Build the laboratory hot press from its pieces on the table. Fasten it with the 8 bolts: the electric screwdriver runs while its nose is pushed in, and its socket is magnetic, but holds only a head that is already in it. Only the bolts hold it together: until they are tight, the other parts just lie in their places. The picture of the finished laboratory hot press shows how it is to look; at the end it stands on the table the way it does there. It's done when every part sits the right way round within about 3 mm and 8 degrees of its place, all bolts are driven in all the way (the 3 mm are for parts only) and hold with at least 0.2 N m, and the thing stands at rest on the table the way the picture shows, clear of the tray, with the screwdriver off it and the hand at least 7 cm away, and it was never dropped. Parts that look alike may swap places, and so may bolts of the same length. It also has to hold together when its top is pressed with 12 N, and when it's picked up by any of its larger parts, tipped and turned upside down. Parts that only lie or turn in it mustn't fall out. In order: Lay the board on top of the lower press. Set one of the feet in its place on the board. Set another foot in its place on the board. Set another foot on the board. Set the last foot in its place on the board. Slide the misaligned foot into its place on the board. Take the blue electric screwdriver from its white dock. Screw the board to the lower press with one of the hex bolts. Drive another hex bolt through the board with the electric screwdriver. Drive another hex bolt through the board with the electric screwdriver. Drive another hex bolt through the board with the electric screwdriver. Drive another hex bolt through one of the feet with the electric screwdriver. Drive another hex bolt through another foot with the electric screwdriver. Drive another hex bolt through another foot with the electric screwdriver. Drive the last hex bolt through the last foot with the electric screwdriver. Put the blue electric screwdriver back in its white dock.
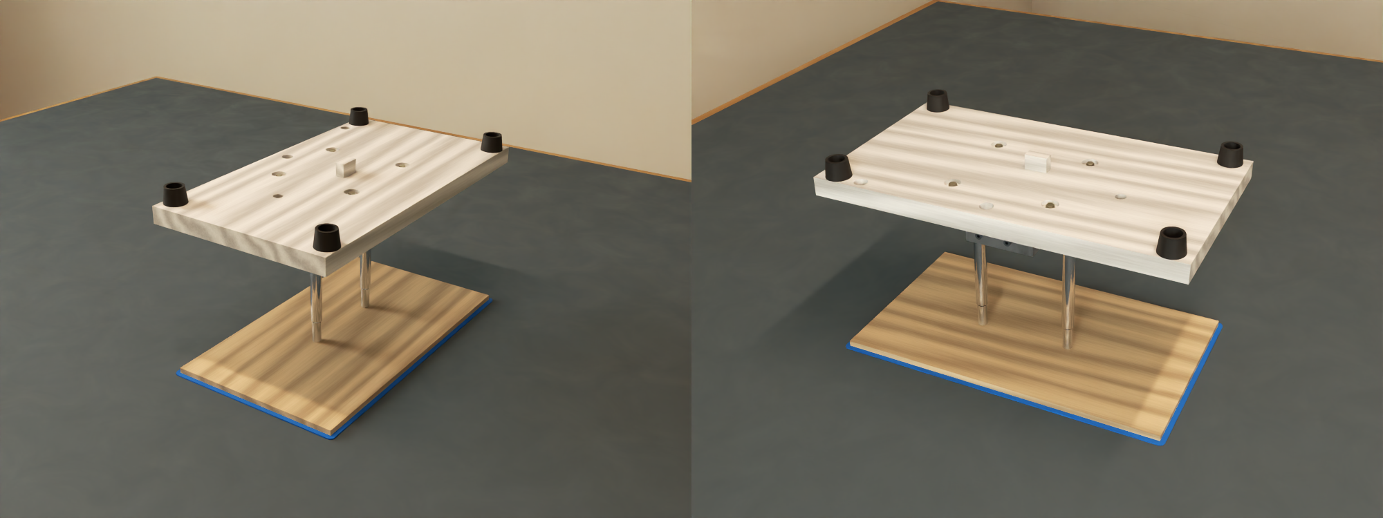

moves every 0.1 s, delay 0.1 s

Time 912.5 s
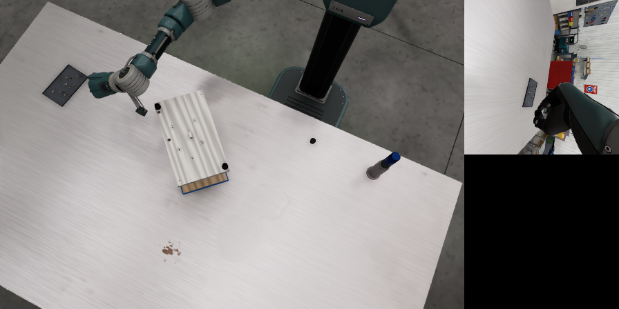C572 R401787403480577560410509458005t515532624i516560626m507545563r490543556l478542551e474745456

R546489481482497482500
R544483483482497483500e497496518
R542477485482498484500
R541471486482499484500
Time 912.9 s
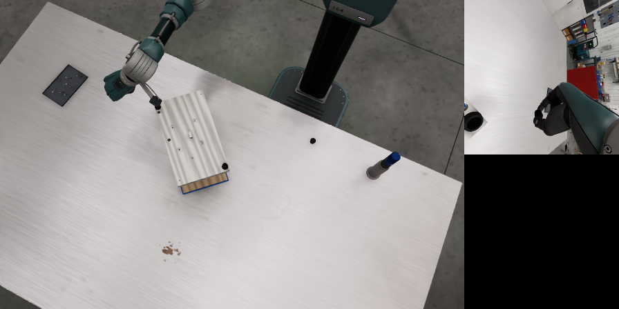C572 R419781395497593538415518450005t515532624i516560626m507545563r490543556l478542551e473743465

R541470487482499484500
R543471489481499484500
R545476491479499484500
R547486495476498483500
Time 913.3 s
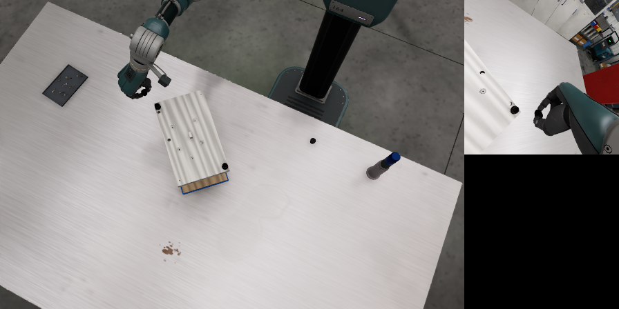C572 R437770389517598512420521443005t515532624i516560626m507545563r490543556l478542551e473743473

R546494498474498483500e503498547
R538498503478499486500t501508498
R528498506483499489500e503483541
R523499506486499491500
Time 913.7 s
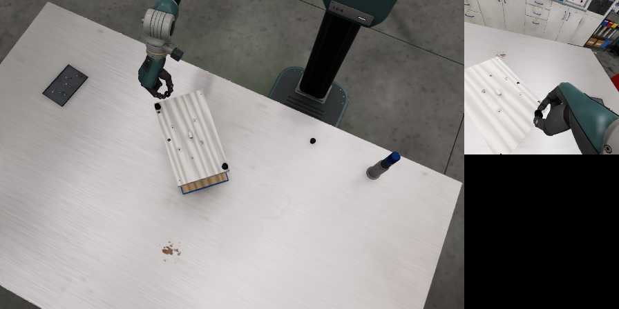C572 R453769388535592483426517435005t515532624i516560626m507545563r490543556l478542551e474740491

R522500507487499492500
R520502507488499494500e505472530
R517503506490499496500e506483523
R515506505492498497500
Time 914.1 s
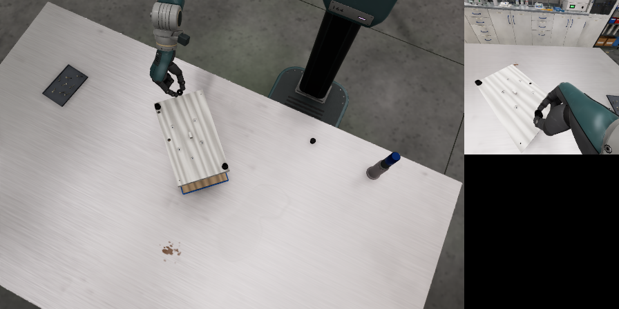C572 R461769390543585469428512431005t515532624i516560626m507545563r490543556l478542551e476730503

R514507506493498497500
R513507507494499497500
R513506508494499497500
R515508508493498497500e519538511
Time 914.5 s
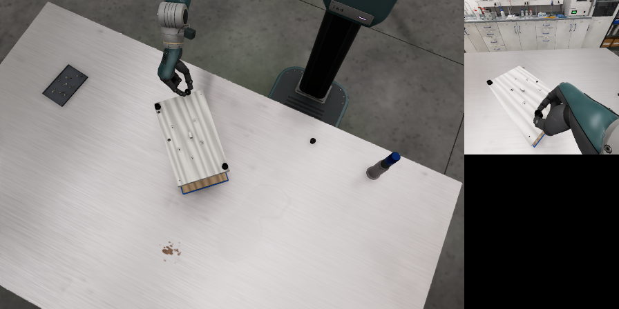C572 R467772392547580462430508429005t515532624i516560626m507545563r490543556l478542551e481741508

R519514511492497497500
R521518512492497498500
R519516510493498498500
R513511507495498499500
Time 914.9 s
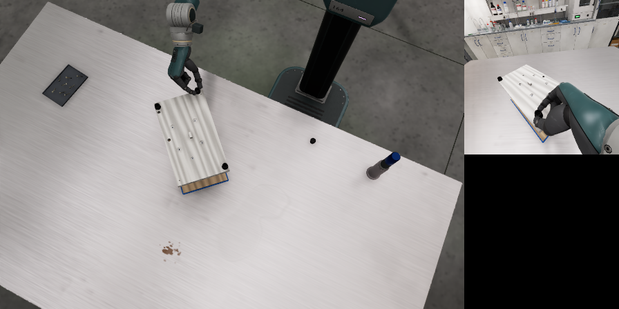C572 R474778396551573456433502426005t515532624i516560626m507545563r490543556l478542551e491755514

R507505503
Rt502508498
hold
hold
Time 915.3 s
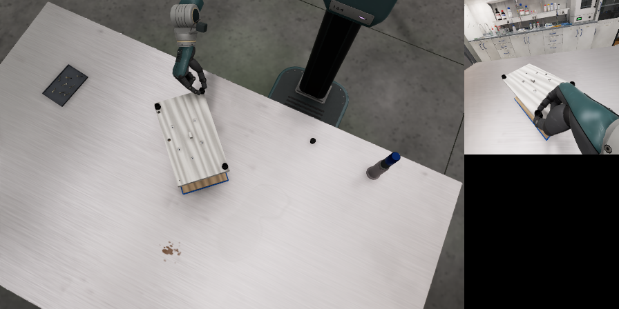C572 R476779397552572455434501425005t515532624i516560626m507545563r490543556l478542551e493757515

Rt501508498
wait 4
Rt500508498
hold
hold
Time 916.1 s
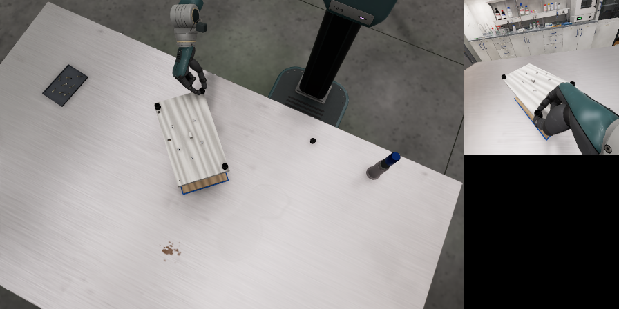C572 R476779397552572455434501425005t515532624i516560626m507545563r490543556l478542551e493757515

hold
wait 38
R501500500
R500503500
R500505499499500501500
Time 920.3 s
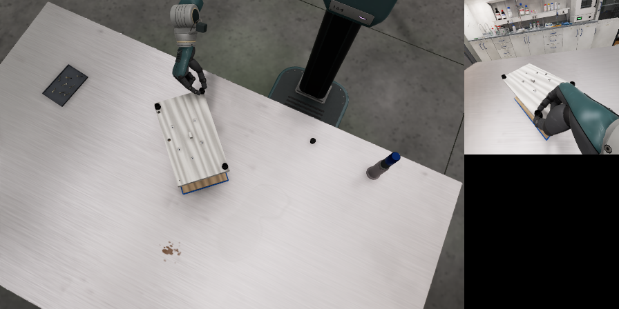C572 R476780397552572455434501425005t515532624i516560626m507545563r490543556l478542551e493757515

R499507499498500501500
R499507499
R500505500
R501503500
